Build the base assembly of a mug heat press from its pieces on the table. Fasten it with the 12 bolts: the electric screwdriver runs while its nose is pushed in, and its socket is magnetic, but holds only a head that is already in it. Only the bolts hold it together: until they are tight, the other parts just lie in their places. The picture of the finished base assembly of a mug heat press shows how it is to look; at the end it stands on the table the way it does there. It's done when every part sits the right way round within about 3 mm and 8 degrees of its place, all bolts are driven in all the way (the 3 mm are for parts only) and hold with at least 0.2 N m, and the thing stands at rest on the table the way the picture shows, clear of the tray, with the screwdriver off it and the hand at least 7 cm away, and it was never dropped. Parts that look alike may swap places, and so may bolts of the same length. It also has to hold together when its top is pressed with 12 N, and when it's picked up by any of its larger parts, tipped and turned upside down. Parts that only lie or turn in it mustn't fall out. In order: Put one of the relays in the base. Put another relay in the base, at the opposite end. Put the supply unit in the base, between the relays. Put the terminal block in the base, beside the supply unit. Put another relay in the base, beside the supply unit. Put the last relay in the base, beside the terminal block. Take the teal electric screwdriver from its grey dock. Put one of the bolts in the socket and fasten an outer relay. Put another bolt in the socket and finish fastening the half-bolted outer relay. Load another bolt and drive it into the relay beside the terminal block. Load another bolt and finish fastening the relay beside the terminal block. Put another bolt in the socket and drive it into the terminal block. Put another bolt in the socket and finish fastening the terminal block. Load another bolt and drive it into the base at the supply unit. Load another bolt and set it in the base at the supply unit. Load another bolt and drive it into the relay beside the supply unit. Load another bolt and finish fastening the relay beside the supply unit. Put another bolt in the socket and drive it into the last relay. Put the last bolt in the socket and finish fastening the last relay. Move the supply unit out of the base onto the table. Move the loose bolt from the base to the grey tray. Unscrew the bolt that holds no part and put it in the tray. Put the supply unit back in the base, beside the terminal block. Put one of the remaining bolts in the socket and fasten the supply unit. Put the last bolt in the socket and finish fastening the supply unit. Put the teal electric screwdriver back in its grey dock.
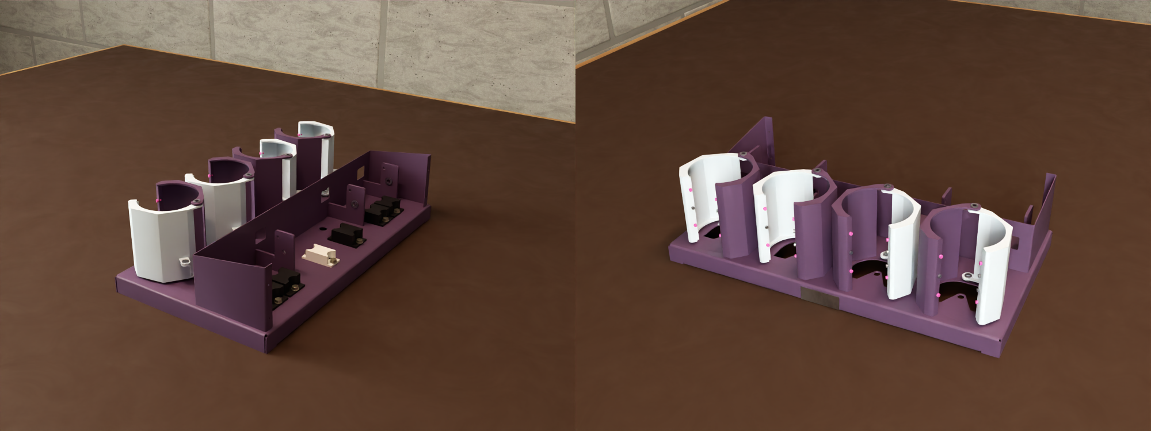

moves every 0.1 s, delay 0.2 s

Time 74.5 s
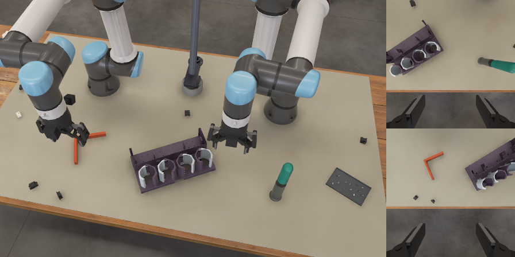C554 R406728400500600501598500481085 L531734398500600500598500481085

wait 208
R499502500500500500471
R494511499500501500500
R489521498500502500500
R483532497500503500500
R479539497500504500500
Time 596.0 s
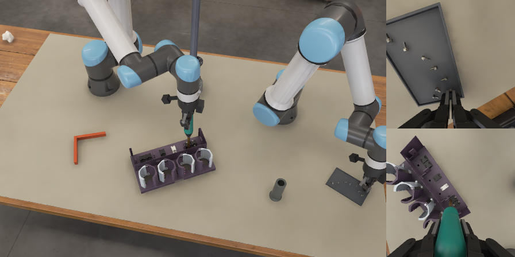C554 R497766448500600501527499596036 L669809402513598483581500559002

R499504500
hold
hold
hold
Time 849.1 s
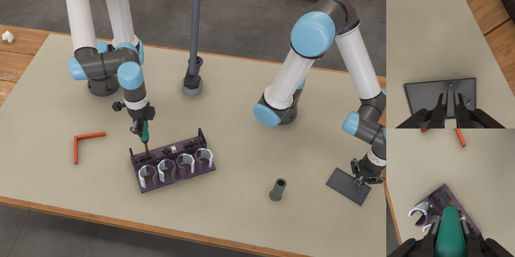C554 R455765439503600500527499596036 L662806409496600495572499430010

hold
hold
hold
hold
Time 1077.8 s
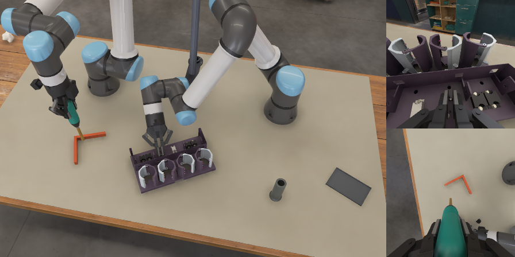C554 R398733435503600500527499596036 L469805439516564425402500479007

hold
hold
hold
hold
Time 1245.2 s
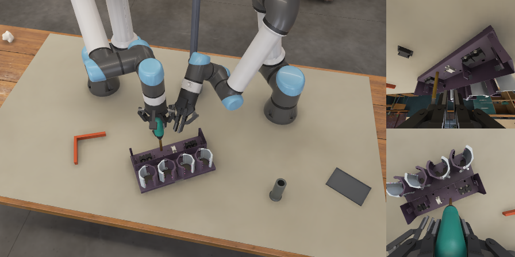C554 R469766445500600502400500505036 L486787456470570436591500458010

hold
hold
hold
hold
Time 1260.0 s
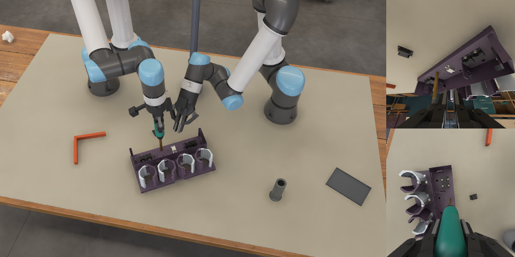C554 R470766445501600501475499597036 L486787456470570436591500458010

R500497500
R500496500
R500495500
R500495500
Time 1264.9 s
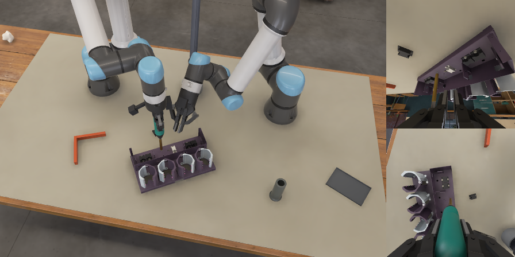C554 R470763445501600501475499597036 L486787456470570436591500458010

R499466500
R499463500
R496465499500501500500
R484470498500504500500
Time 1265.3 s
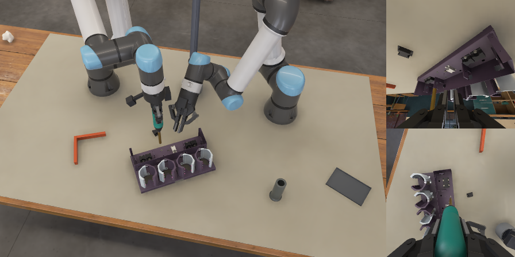C554 R469750445501600501475499597036 L486787456470570436591500458010

R471477496501506500500
R461485494501508500500
R453491493500510500500
R451494493500510501500
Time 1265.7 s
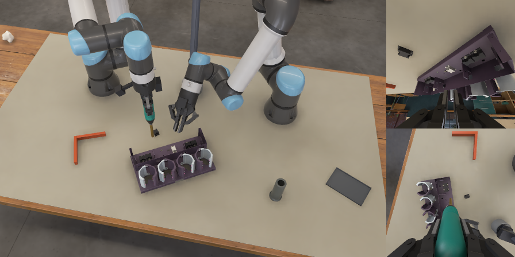C554 R460739444502600501482499598036 L486787456470570436591500458010

R449495493500510501500
R450495492500511501500
R451495492500511501500 L499500499501501499500
R450495493500510501500 L496499496504506494500
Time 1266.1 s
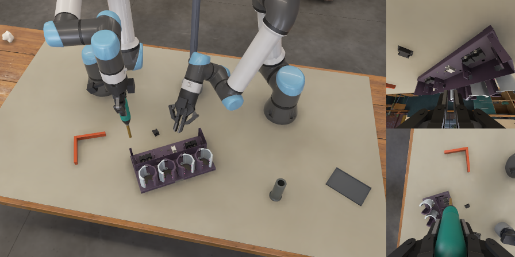C554 R439736441503600501497499600036 L486787456470570436591500458010

R449496493500510501500 L491498491508513488500
R451496493500510501500 L486498486514523483500
R453495494500510501500 L483497483518530479500
R459495495500509501500 L481495481520534480500
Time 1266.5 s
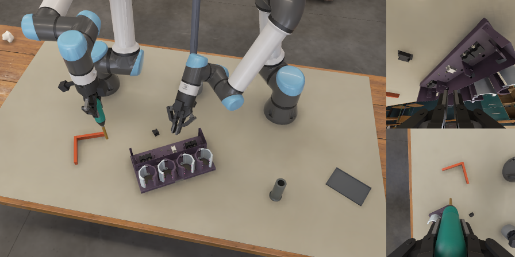C554 R417735438503600500513499599036 L483787453471579446583493445010

R467496495500507501500 L482497482521534484500
R477497496500505501500 L487512487517526490500
R485498498500503500500 L492527492511517495500
R493499499 L497533496505508498500
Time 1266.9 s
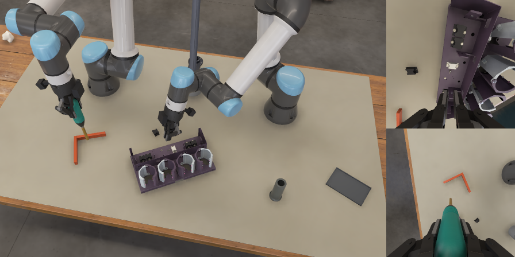C554 R401733436502600500525500597036 L475786445478596483546495411010

L499530498
L500522500
L500516500
L500508500
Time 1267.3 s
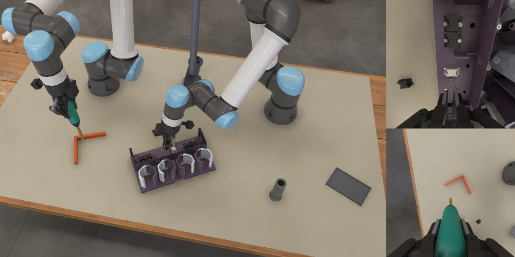C554 R398733435502600500526499596036 L474799444481598493536500407010

hold
hold
hold
hold
hold
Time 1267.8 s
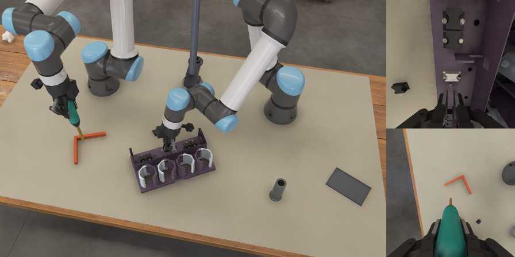C554 R398733435502600500526499596036 L474802444480598492536500407010

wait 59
L500501500500501501500
L500504501499502503500
L500506501499502503500
L499505500
L499504500
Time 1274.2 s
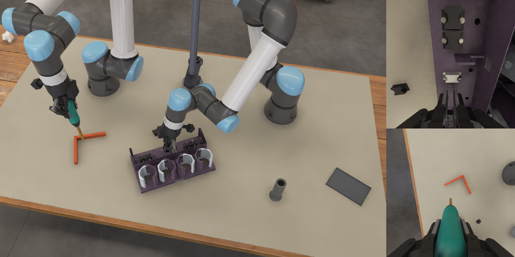C554 R398733435502600500526499596036 L474804444478597492534500406010

L500503500
hold
L500501500
L500501500
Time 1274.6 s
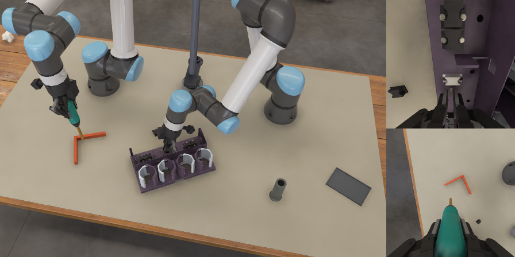C554 R398733435502600500526499596036 L474805444477597492534500406010

L500502500
hold
L500501500
hold
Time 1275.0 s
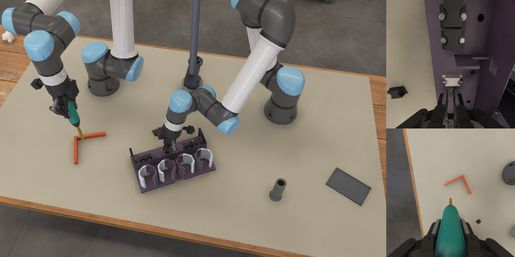C554 R398733435502600500526499596036 L474806444477597492534500406010

L500501500
hold
L500502500
hold
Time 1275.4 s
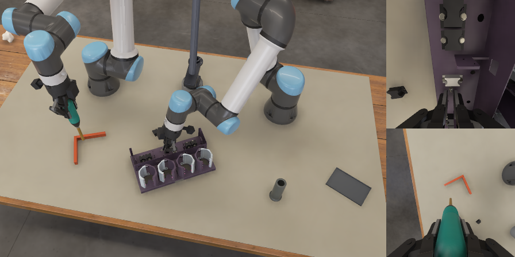C554 R398733435502600500526499596036 L474806444477597492534500406010

hold
hold
hold
L500501500
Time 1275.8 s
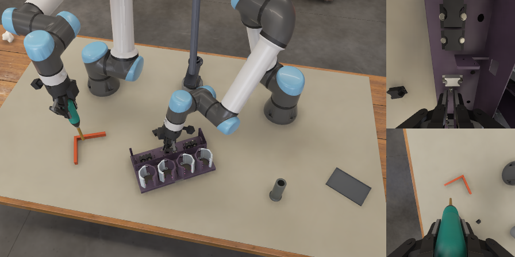C554 R398733435502600500526499596036 L474806444477597492534500406010

L500500500
L500498500
hold
hold
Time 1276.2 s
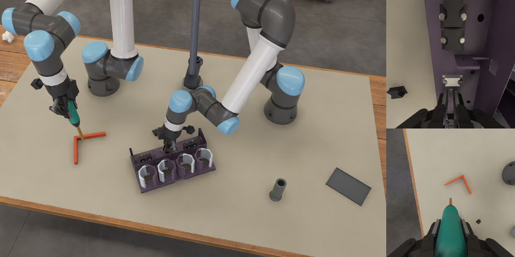C554 R398733435502600500526499596036 L474806444477597492534500406010

L500501500
hold
L500501500
hold
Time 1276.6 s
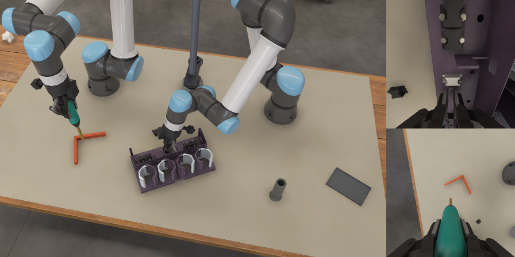C554 R398733435502600500526499596036 L474805444477597492534500406010

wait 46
L500500500500500500490
hold
hold
hold
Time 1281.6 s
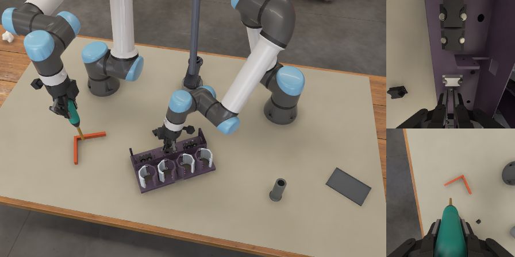C554 R398733435502600500526499596036 L474806444477597492534500406001

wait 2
L500500500499500500506
L500499500
L500499500500500500500
L500499500
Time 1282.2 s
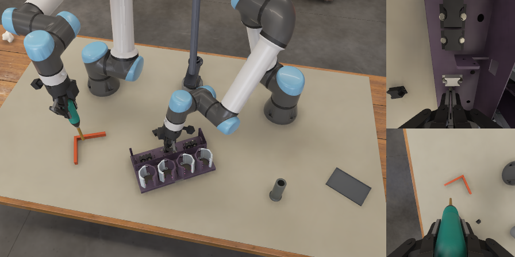C554 R398733435502600500526499596036 L474806444477597491534500406002

L500499500
hold
hold
hold
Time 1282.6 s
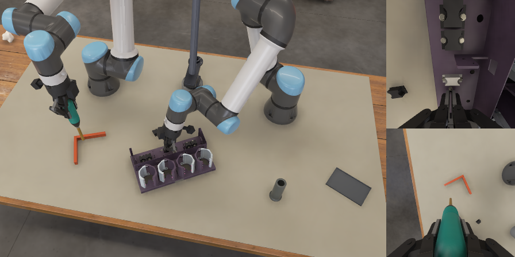C554 R398733435502600500526499596036 L474805444477597491534500406002

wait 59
L500500500500500500490
L500493500
L500484500
L500472500
L500463501
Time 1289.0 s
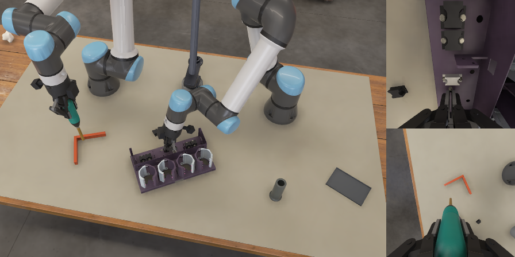C554 R398733435502600500526499596036 L474804444477597491534500406002

L507458499501498500500
L520461496502494499500
L534473493502489498500
L545490492503485497500
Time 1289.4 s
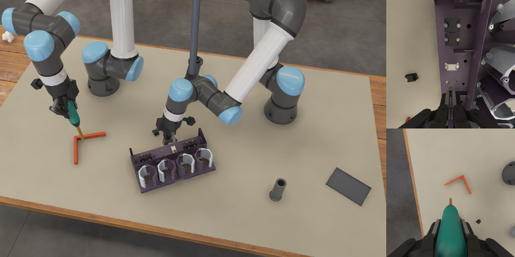C554 R398733435502600500526499596036 L475789444477597491535500406002

L551501490503482497500
L554505489503481497500
L555505489503481497500
L554505490502482497500
